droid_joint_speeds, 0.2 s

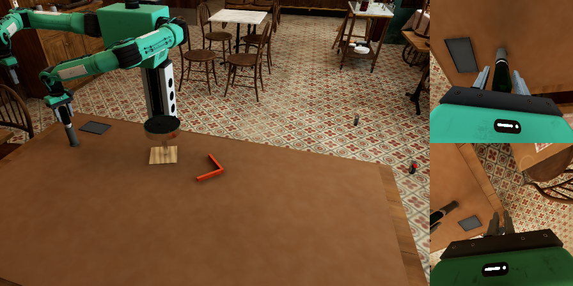R joints 111 75 -109 109 -85 89 -132, 509 -451 291, 0 0 -100, -26 -96 0, 12. L joints 91 -5 -106 75 96 -74 151, 559 -155 165, 0 -1 -100, 95 -30 0, 53. Torso joints 670. Base. Camera 1484 879 864, -78 -23 -59, -29 96 0

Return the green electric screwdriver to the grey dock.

[0.00, 0.00, 0.00, 0.00, 0.00, 0.00, 0.00, 0.90, 0.19, 0.05, 0.19, 0.07, 0.12, -0.22, 0.00, 0.52, 0.000, 0.000, 0.000, 0.00]
